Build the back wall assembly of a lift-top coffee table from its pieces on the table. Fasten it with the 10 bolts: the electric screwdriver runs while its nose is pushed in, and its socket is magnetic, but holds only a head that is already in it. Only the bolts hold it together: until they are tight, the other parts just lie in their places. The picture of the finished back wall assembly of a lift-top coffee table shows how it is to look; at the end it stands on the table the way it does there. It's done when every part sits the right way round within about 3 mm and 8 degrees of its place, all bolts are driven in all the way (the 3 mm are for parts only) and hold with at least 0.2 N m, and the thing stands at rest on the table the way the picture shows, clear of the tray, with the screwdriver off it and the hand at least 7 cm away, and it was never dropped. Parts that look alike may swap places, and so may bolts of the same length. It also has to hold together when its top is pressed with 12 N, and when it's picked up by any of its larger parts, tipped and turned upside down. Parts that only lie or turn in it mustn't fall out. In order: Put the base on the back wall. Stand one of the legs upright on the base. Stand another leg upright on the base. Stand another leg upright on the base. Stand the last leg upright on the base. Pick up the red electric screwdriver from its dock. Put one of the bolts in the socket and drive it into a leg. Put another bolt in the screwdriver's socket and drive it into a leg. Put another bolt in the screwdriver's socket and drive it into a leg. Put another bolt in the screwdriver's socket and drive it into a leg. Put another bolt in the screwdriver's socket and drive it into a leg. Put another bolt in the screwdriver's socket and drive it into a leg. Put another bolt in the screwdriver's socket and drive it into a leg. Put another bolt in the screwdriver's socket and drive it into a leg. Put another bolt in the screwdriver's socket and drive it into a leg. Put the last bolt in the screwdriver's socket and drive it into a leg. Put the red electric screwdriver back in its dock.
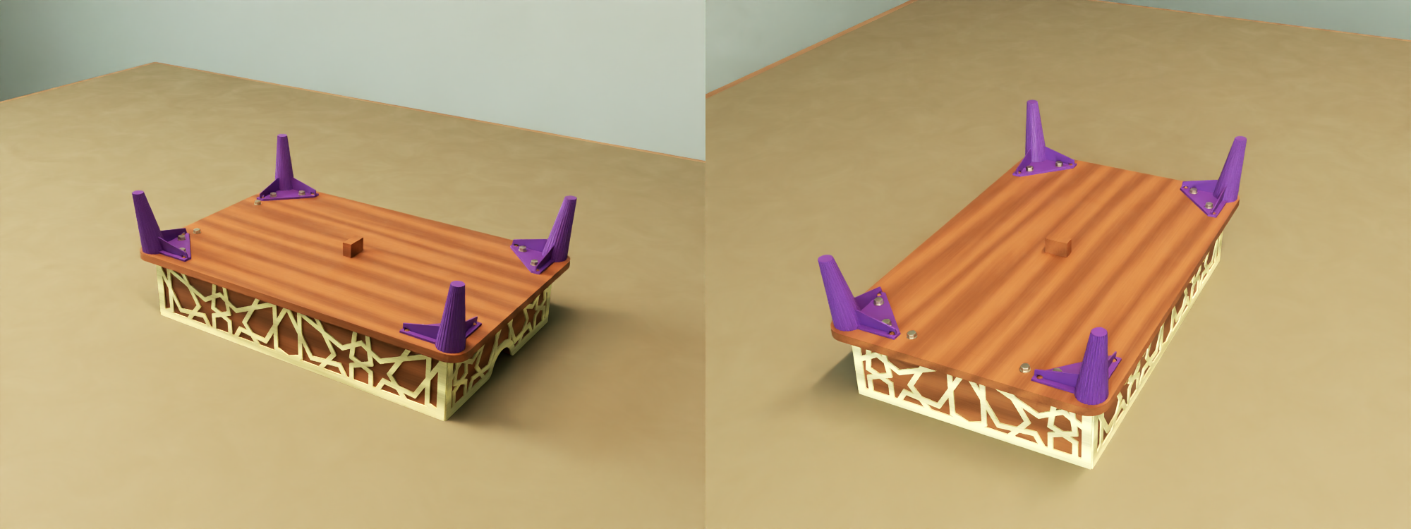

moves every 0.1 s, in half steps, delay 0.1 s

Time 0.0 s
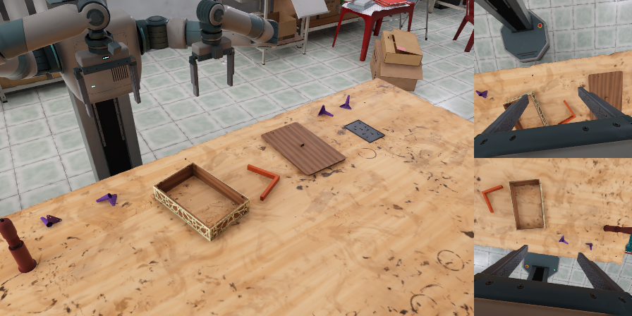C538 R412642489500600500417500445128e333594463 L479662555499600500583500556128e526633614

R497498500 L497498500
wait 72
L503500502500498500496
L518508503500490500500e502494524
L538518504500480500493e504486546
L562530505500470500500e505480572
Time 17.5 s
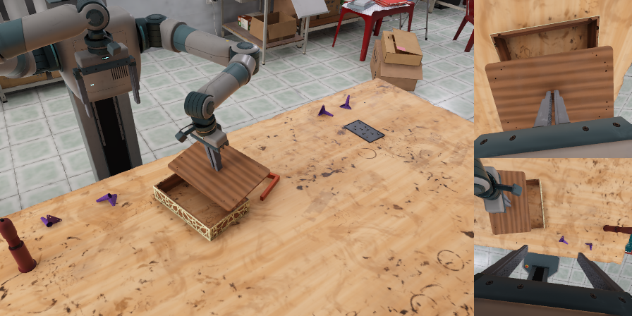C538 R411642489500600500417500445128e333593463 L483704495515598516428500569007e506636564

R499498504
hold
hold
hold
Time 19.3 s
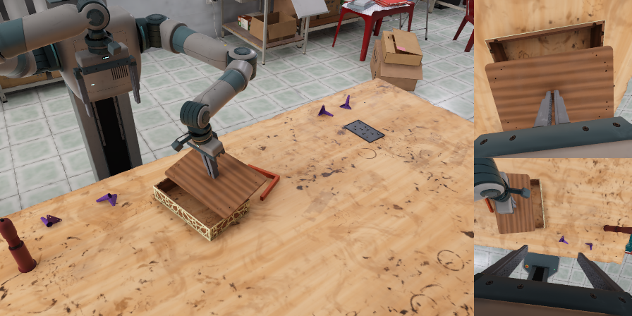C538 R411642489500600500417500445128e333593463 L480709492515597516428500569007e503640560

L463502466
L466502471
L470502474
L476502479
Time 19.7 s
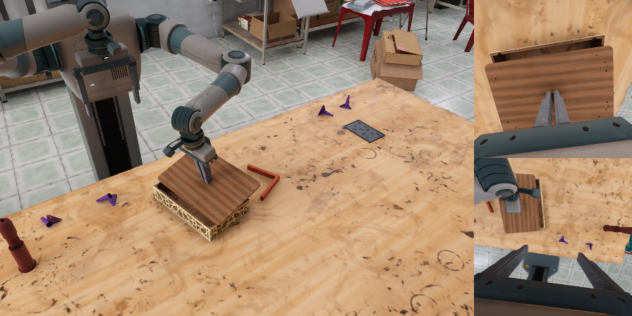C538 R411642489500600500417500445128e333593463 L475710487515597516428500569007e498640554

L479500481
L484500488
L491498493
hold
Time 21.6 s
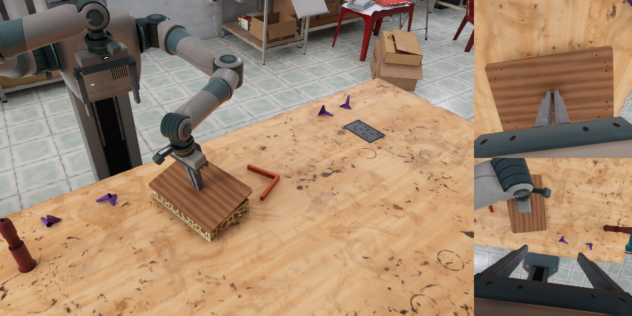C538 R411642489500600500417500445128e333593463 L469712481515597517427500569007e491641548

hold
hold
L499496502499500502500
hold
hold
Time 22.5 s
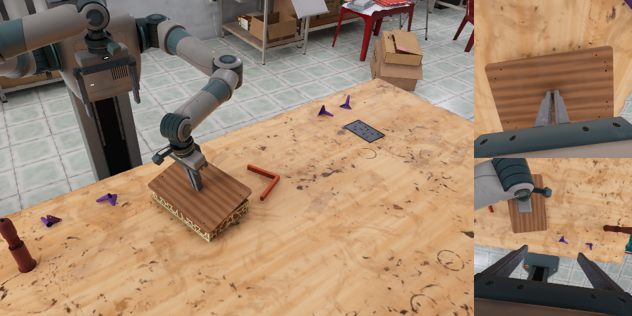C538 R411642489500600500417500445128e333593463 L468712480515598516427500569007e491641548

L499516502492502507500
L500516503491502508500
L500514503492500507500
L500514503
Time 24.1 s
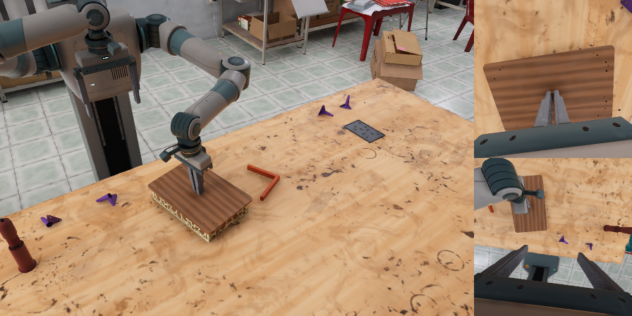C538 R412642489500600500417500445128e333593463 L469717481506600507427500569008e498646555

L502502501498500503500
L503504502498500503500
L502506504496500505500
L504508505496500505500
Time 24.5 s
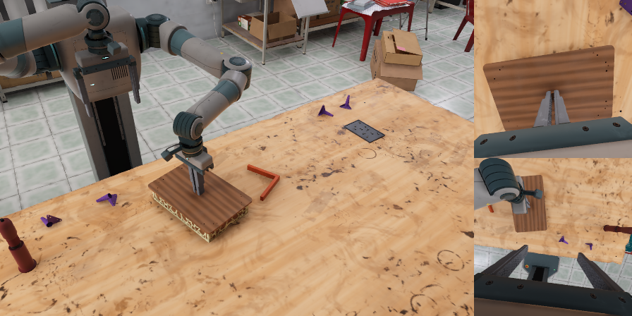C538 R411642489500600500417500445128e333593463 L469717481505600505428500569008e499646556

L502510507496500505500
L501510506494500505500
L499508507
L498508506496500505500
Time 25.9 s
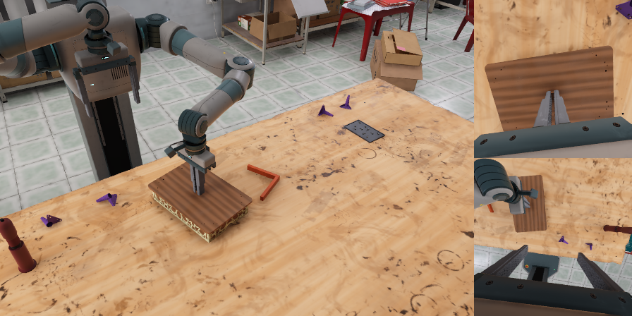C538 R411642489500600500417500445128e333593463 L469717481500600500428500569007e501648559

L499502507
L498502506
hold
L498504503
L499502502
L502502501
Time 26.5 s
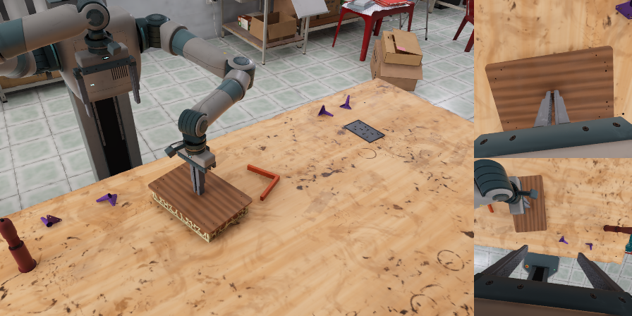C538 R411642489500600500417500445128e333593463 L469717481500600500428500569007e502648560

hold
L503504502
L505504504
L504502505
L502502507
hold
L499504507
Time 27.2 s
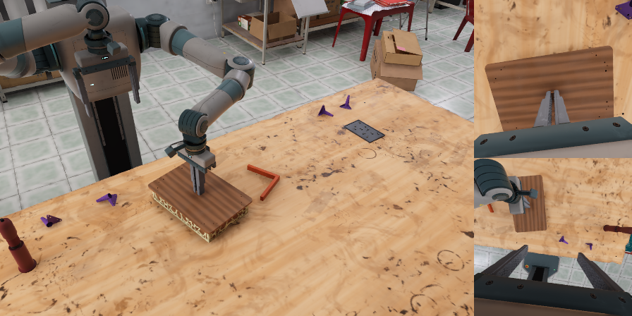C538 R411642489500600500417500445128e333593463 L469717481500600500428500569007e501648560

hold
L499502504
hold
hold
L502502504
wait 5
Le497516498
hold
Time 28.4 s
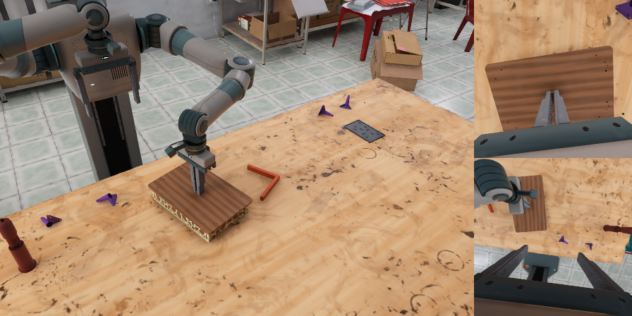C538 R411642489500600500417500445128e333593463 L469717481500600500428500569007e502648560

hold
hold
hold
L502504504500500500523
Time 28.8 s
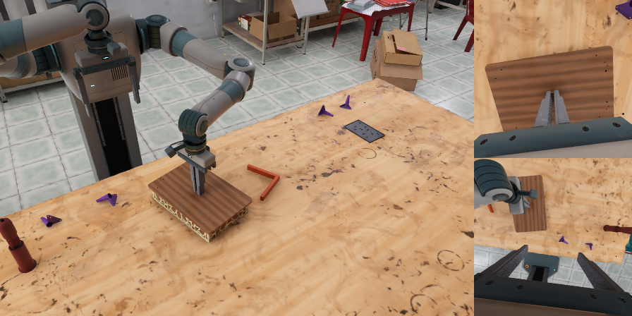C538 R411642489500600500417500445128e333593463 L469717481500600500428500569007e501649560

L502502504
L500500503
hold
hold
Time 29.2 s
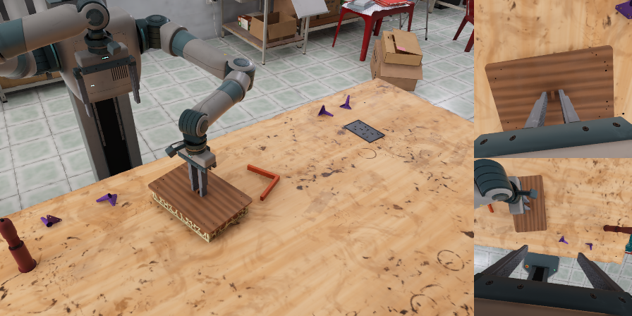C538 R411642489500600500417500445128e333593463 L469717481500600500428500569030e502649560

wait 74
R499496502 L500498503
R499488502 L500488503
R499470502e503476500 L500470503e497474498
R500450503e504454498 L500448503e497452498
R499432504e502434497 L499430502e495432496
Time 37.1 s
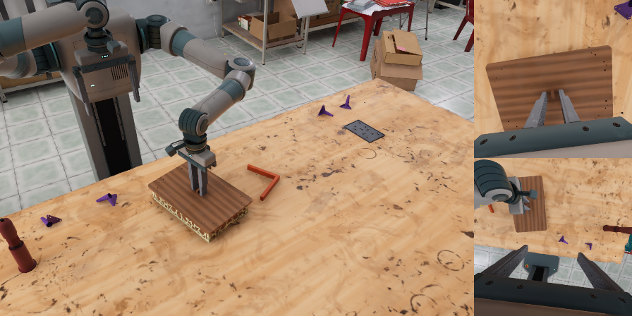C538 R411640489500600500417500445128e333592463 L469716481500600500428500569030e502649560

R499426504e504426495 L499424502e495426496
R498426503e502428494 L499426502e495428496
R499434502e503436492 L499434502
R499450502e503452492 L499452502
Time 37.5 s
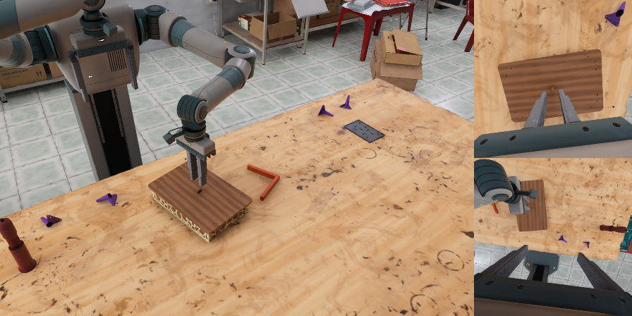C538 R411629489500600500417500445128e333582464 L469705481500600500428500569030e502638560

Le494474498
hold
hold
hold
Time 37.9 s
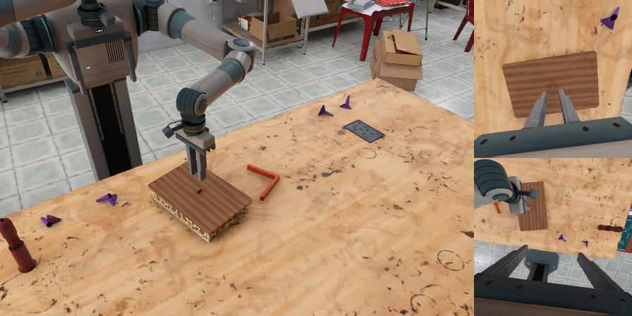C538 R411625489500600500417500445128e333575463 L469700481500600500428500569030e502631560

hold
hold
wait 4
B500501500
B502507500
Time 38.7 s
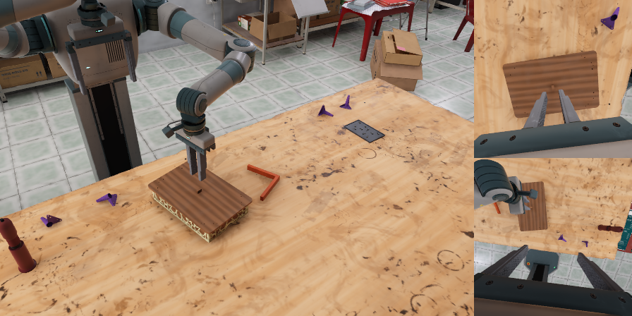C538 R411625489500600500417500445128e333575463 L469700481500600500428500569030e501632560

B505520500
B508535500
B510547500
B513556500
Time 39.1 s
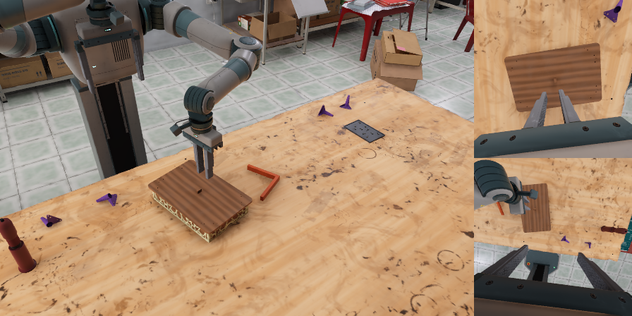C538 R419625492500600500417501445128e340575466 L477700484501600500428500569030e508632562

R504498505 B514561500
B514562499
B513558499
B512551500
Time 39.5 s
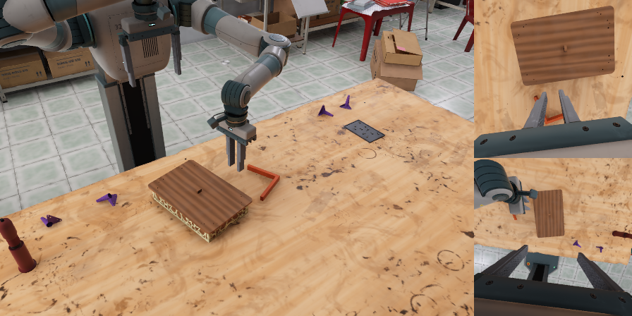C538 R445625502499600500417500445128e363575475 L502700494500600500428500569030e531632571

B509541501
B506528500
B503513500
hold
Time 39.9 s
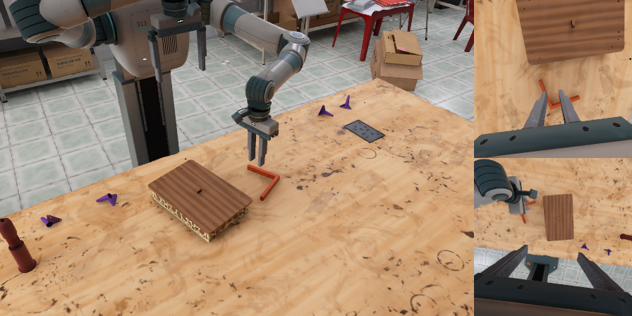C538 R460625508499600500417499445128e379575481 L517700499499600500428500569030e548632578

hold
hold
hold
hold
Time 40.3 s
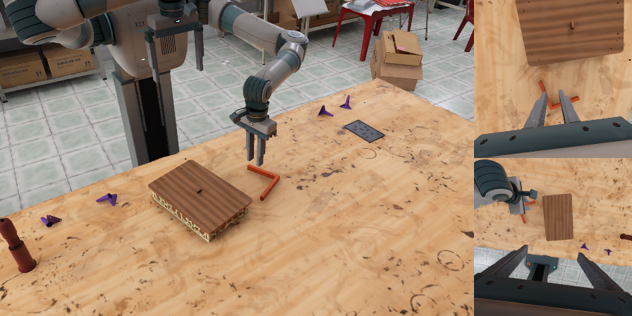C538 R458625507500600500417500445128e380575481 L515700499500600500428500569030e548632578

hold
hold
hold
hold
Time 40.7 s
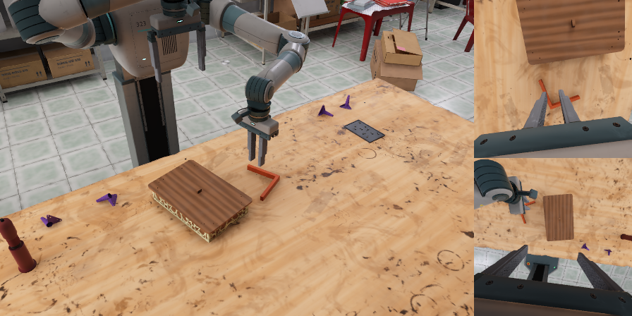C538 R459625507500600500417500445128e380575481 L516700499500600500428500569030e549632578

hold
hold
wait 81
R494502501500502500500 L504498508500498500500
R485508496498508499500 L514498524502492501500
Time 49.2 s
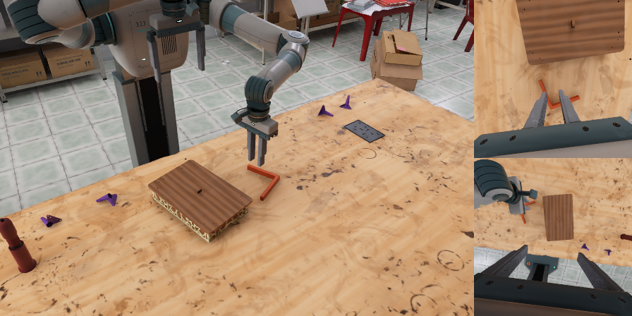C538 R459625507500600500417500445128e380575481 L516700499500600500428500569030e549632578

R472518491498518496495 L530500546503484502504
R455530486496528492500 L546502571505474506500
R442538480495538491496 L559502591507466508500
R431546475494544488500 L569504607508460509500
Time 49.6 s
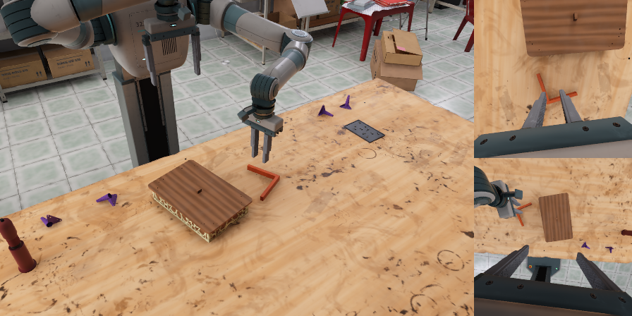C538 R455628505502600499412501453119e376576480 L521700506498600502422498563034e552632582

R427550474494548488496 L574504613508458509500
R424554471495550486500e396534493 L581506618509456507500
R422554473495550486497 L583506618511456509500
R422554473497550488500 L585506619512456507505
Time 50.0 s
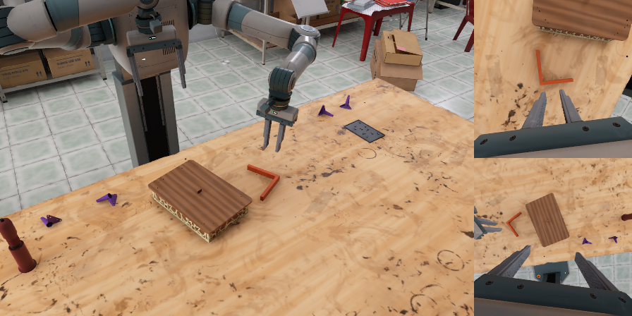C538 R444636501508600494403506476112e361581478 L532701522493600505410492544034e562633598

R422552473498550486496 L585504619512456507503
R421552472498550486500 L582506619512458507500
R421554472498552483496 L581506618515458507500
R421554472498552483500 L581506618515458507500
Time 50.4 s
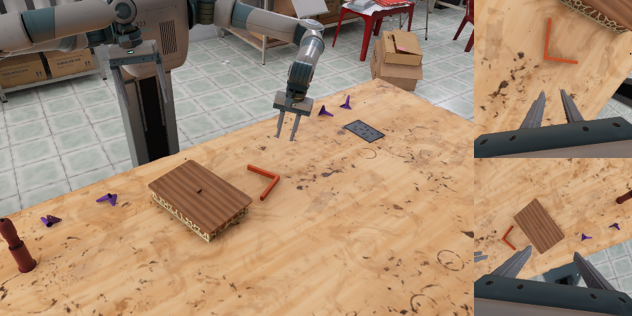C538 R432644496513599490401513502104e345587479 L545702540488599508403486522039e569634616

R422554473501550483496e389550525 L581504618516456505500
R422552470501550483500 L582504619515456504500
R422552470502550481497 L581504621515456504504e512486598
R422550470502550481500 L581504621516458505500
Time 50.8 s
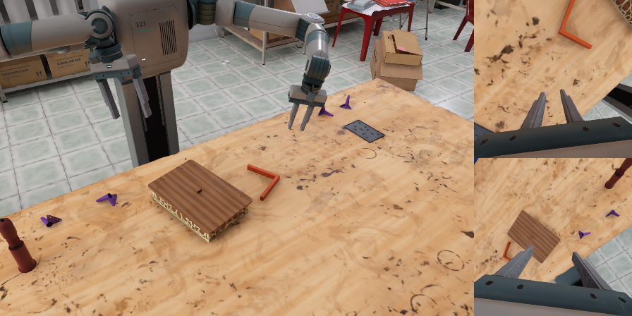C538 R421652492519597486407522528097e327595482 L558703557482598513402483498037e572633632

R421550472503550480496 L581504621518458503505
R421552472505548481500 L580502622518458503500
R419554470505548481496 L580502622519458502507
R421554472505548481500 L580502622519458502500
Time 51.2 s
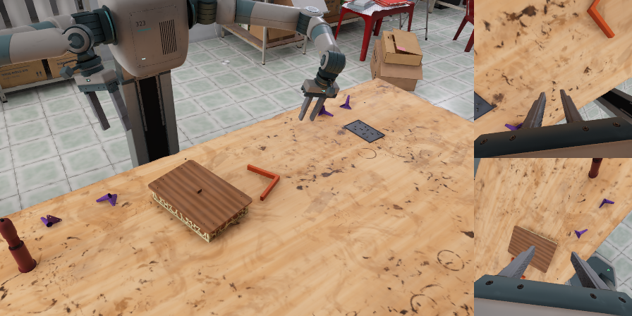C538 R409660487525595482420531551089e310603489 L570704575477596516405481475037e573631647

R421554472504548478496 L581502621519458502500
R421554472506548479500 L582502619520458500500
R419554470507548478497 L583502618520460500500
R418552472508548476500 L583504618520460500500
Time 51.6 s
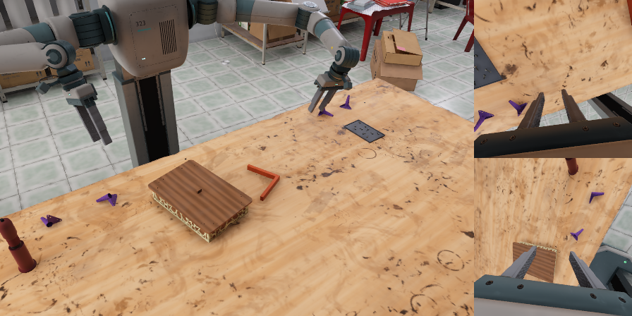C538 R397669482530593478439537570082e294612501 L582705594472594520413484453044e573630658

R418552472508546476496 L583504618521460499504
R418554472508546476500 L582504619521460499500
R419552470508546476496e430528600 L577506616522462497500
R419550470510546475500 L569520607521464499500e498500509
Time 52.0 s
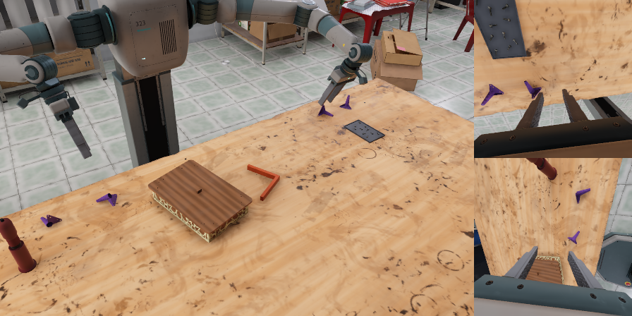C538 R385677478536590474463539584074e281617516 L595706611467591523426490434048e572629665

R418548472511546473496e444524598 L555536588520468498500
R421548472511544473500 L538550562517472498500e501514483
R421550472512544474497e458520587 L520554536514480498505
R421550472512544474500 L508540519e502512478
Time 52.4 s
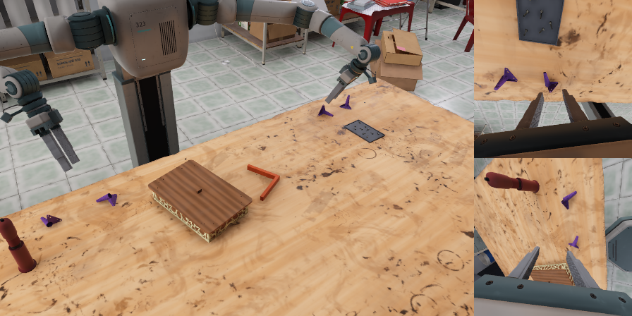C538 R373685474541586470489537592067e271620531 L604711624462589526438497422048e571630666

R418554472514544473496e470524578 L502524507506494499500
R418552472515544471500 L500506503501498498497
R418552472515542471496
R418554472515542471500
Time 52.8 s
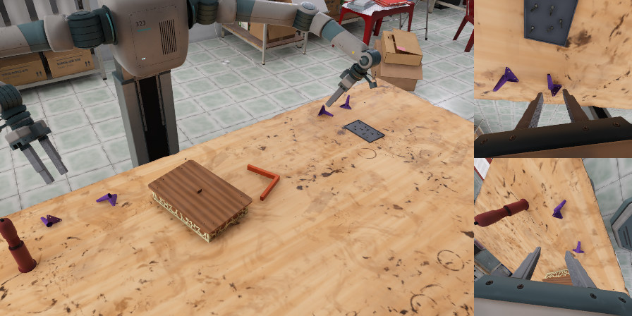C538 R362693469546582466516530594059e266622543 L604715625462588527441499419050e571632664

R421554472515542471496e486516550 L499498502
R421556472516542469500
R427558474516540469497
R437564477516538469500
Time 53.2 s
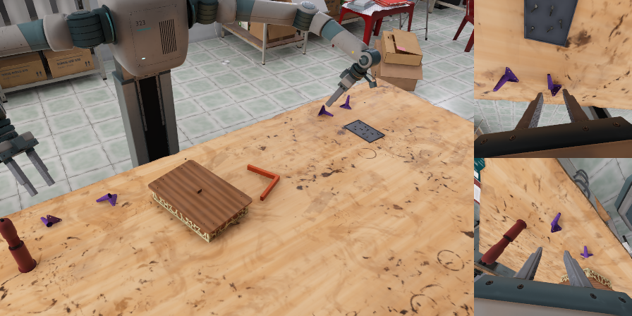C538 R350701465551578463540518590052e264625551 L604715625462588527441499419050e571632664

R452566483515534474500
R467562490513530477500e502522501
R481550495511524483500
R490534500
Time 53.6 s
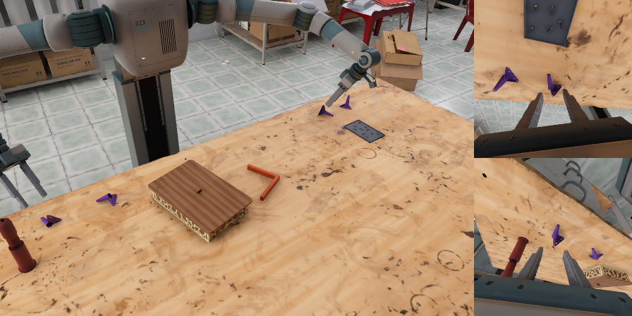C538 R343711462555573459556504582052e263627554 L604715625462588527441499419050e571632664

R494516501502508494503
hold
R497500500500500500495
R499498502500500500500
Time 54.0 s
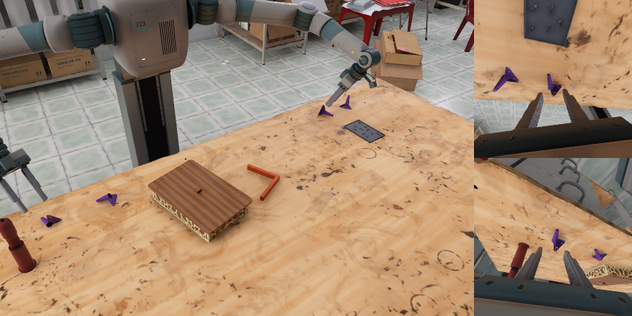C538 R342714462555572458561500580055e263629554 L604715625462588527441499419050e571632664

hold
hold
hold
hold
hold
R499500502
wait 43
R502510501500500500491
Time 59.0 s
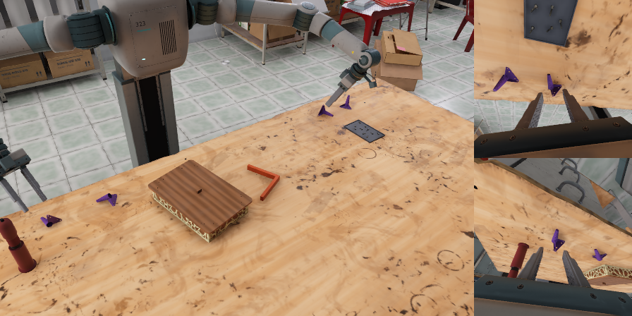C538 R342715462555572458561500580050e263629554 L604715625462588527441499419050e571632664

R503530502500502500500
R506546502500504500493
R505556504e511488456
R505554504
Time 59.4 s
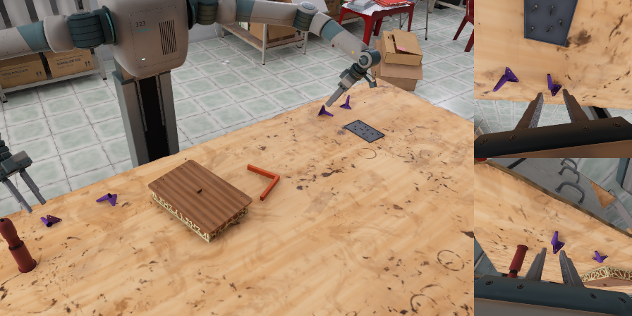C538 R343718462555572458561500579034e264629552 L604715625462588527441499419050e571632664

R502548504500502500500
R500542503
R497540500e513496464
R497532500
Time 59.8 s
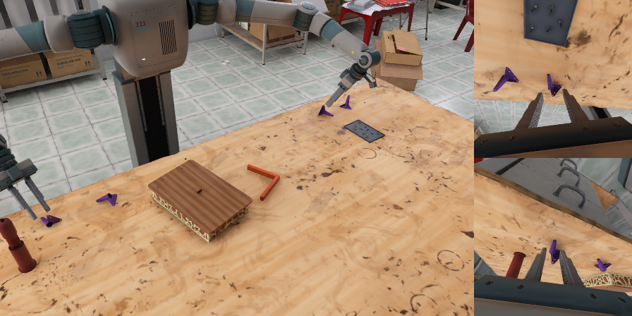C538 R344726462554572457562500578034e266627546 L604715625462588527441499419050e571632664

R496522499
hold
hold
hold
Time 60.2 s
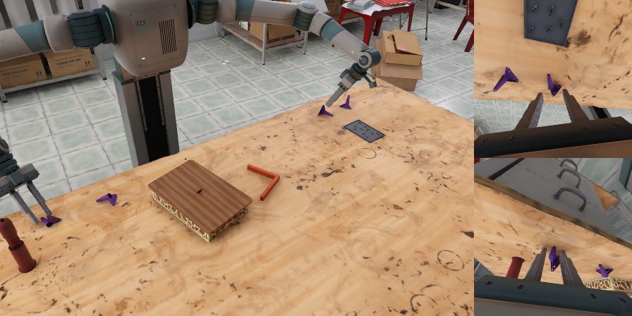C538 R343730462554572457562500578034e267627543 L604715625462588527441499419050e571632664

hold
hold
R499498502500500500466
hold
hold
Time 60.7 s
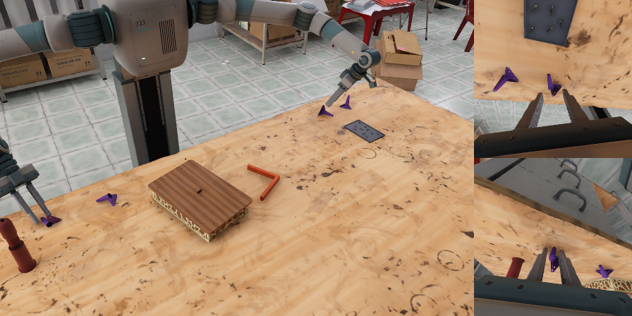C538 R343730462554572457562500578014e267627542 L604715625462588527441499419050e571632664

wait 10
R500490500
R500466500
R503446500502502497500
R506438499508508493500
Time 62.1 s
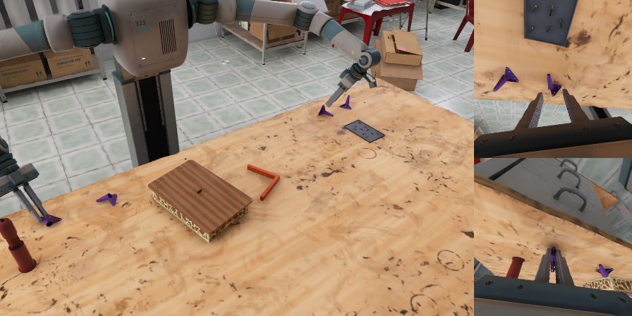C538 R343729462554572457562500578011e267627543 L604715625462588527441499419050e571632664

R506446499516514489500
R506462502525520484500
R504478501530526480500
R503488502534528479500
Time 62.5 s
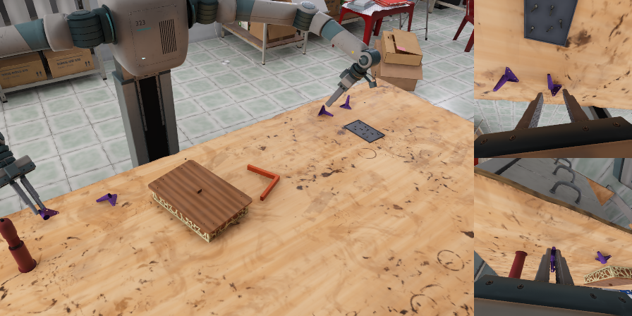C538 R344721462555573459566492574011e265624545 L604715625462588527441499419050e571632664

R503492502536530477500
R502492504537530478500
R502492504537530478500e502504494
R502494504536530480500
